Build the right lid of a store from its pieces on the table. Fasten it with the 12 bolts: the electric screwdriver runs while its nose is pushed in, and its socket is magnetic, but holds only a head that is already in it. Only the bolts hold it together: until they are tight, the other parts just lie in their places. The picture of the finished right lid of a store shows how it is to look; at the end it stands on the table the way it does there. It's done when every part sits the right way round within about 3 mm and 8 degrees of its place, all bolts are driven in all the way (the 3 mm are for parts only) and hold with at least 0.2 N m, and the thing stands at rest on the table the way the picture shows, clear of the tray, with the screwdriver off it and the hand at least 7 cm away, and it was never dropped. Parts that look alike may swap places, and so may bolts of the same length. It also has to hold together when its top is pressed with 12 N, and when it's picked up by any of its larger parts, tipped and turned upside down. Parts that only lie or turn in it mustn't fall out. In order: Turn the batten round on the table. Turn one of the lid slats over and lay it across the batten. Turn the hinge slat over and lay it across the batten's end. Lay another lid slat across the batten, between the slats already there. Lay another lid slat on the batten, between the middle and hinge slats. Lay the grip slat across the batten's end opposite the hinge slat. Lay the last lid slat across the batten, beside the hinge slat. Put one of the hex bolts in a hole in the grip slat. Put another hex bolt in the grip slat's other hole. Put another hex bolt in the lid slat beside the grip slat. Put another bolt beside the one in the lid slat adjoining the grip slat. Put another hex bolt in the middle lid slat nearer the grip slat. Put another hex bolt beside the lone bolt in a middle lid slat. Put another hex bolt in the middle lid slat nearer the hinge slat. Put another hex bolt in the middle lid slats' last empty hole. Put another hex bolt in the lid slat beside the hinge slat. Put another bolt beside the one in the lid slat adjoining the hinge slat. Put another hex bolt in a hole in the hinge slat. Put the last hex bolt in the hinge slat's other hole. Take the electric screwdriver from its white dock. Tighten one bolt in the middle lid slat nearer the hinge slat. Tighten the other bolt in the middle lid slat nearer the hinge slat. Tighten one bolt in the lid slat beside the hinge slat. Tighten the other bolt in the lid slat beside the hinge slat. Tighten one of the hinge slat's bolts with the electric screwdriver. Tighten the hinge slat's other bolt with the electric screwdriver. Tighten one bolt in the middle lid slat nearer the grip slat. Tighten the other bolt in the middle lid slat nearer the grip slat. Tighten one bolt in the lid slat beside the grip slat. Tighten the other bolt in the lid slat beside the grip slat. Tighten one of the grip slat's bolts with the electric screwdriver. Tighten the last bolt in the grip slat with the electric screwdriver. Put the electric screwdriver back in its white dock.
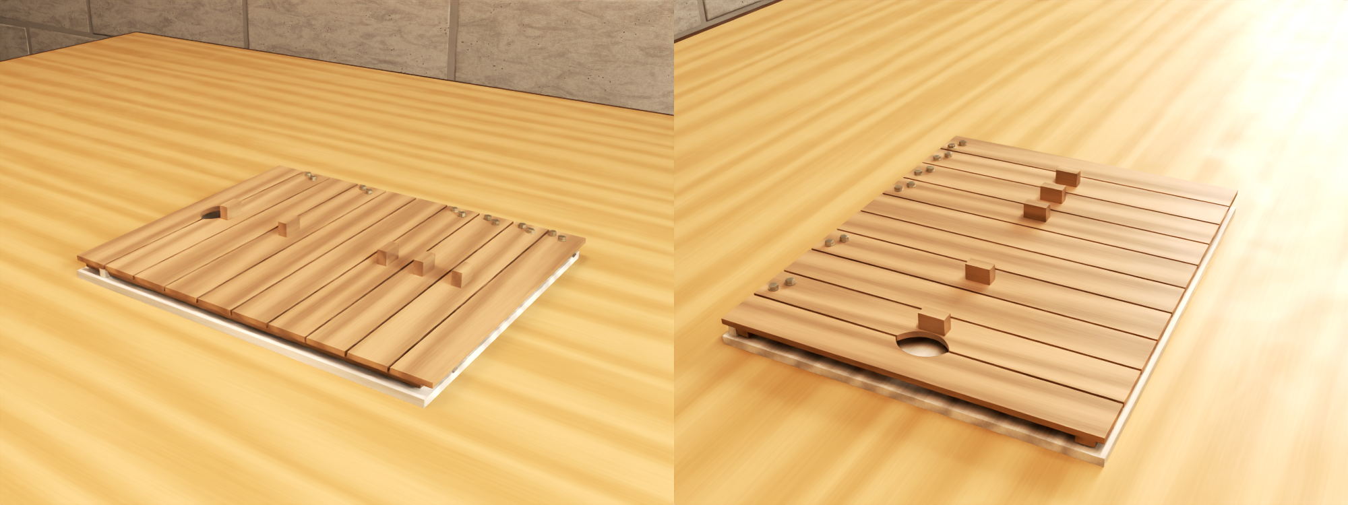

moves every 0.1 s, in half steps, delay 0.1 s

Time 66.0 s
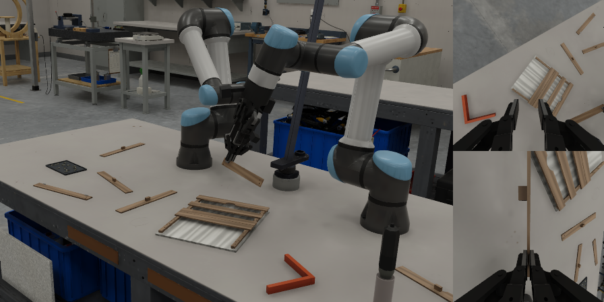C517 R507644709466593484418462458003 L509596595458590512487480597032

R462456430522538454500 L457576537485546542500
R468462424516536455500 L462572534486542540500
R472470416510534453500 L467566531487536536500
R476474409508534454500 L476554523488528530500
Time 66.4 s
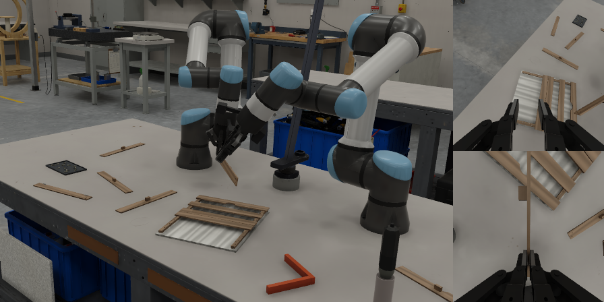C517 R500637696493600502403494476003 L501610602442579520520490597032

R481476406503532457500 L483536516491520520500
R484480403500530459500 L492522508495510511500
R488484404498528460500 L497508503498504506500
R490488404495528464500
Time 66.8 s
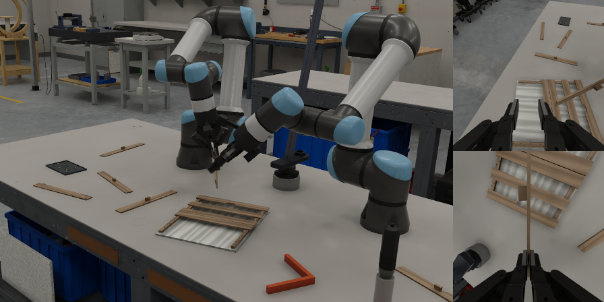C517 R496631676526596504404526500003 L497618605434571524536501593032

R492492403491528465500
R493494399490526466500
R495494401490524468500
R496494404489524470500
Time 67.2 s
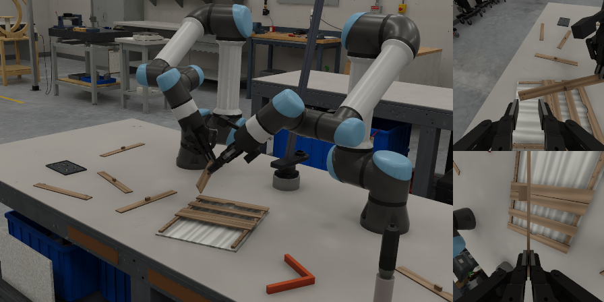C517 R493629652552585491417553518003 L497618606434571525536502593032

R498496411488522474500
R500498430489518481500
R500500452491514485500
R503500474494508492500
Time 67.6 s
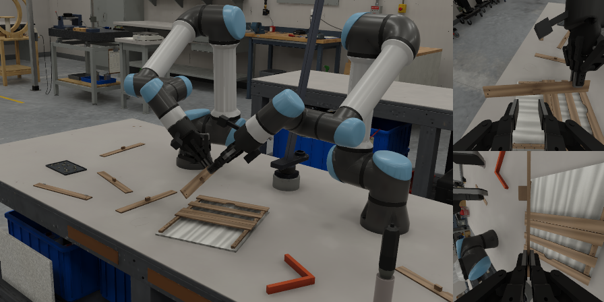C517 R492628635564573477431568525003 L497618606434571525536502593032

hold
R504502499
hold
hold
